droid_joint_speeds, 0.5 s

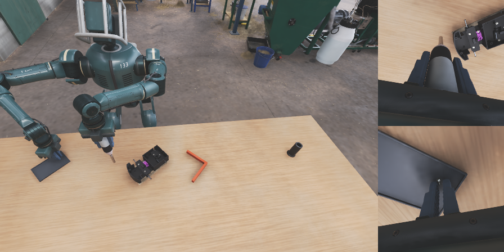R joints 106 61 -124 108 -89 69 143, 426 -310 15, 0 0 -100, -99 16 0, 8. L joints 105 1 -85 51 -82 104 -129, 546 1 247, 0 0 -100, 1 100 0, 37. Torso joints 282. Base. Camera 1007 230 863, -64 15 -75, 16 99 6

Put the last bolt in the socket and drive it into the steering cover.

[0.00, 0.00, 0.00, 0.00, 0.00, 0.00, 0.01, 1.00, 0.00, 0.00, 0.00, 0.00, 0.00, 0.00, 0.00, 1.00, 0.000, 0.000, 0.000, 0.000]
